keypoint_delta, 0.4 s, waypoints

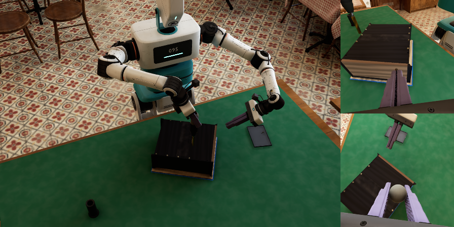R 95 1073 1013, 38 91 15, 37 0 -93, 33. L 274 1246 1146, -79 61 -1, -6 -6 100, 2. Base. Camera 2160, -1 71 70, 100 2 0

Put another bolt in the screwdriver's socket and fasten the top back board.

R530465576513500471489500531 L419530482464429492462427501 B500500500
